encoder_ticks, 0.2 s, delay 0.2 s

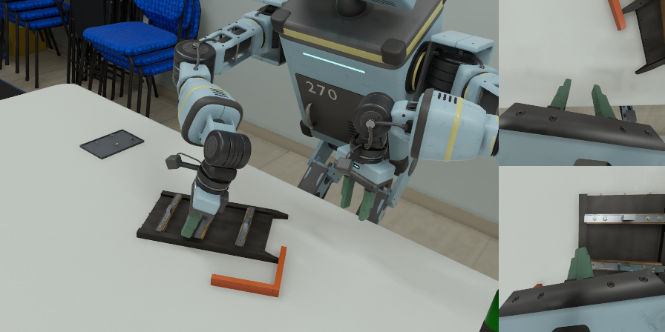R joints 116 2 -99 63 -109 87 -67, 619 -33 797, 22 -26 -94, -75 -66 0, 0. L joints 125 56 -95 129 91 -88 59, 403 226 878, -1 0 -100, -24 -97 0, 40. Torso joints 355. Base. Camera 1244 571 1461, -70 -51 -50, -63 77 8
3363,2067,916,2769,807,3032,1285,0,3468,2682,971,3512,3086,1051,2714,40,355,0,0,2048

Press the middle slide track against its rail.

3356,2068,913,2766,803,3025,1284,0,3468,2682,971,3512,3086,1051,2714,40,355,0,0,2048
